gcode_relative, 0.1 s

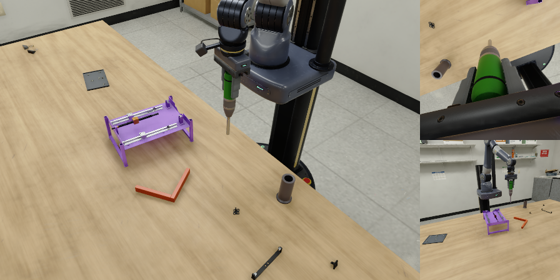R 384 163 291, -1 0 -100, -13 -99 0, 37. Base. Camera 935 776 842, -46 -58 -67, -79 61 1

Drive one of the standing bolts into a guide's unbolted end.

G91 G1 X4.2 Y-22.8 Z0.3 A0.0 B0.0 C0.0 S0.0
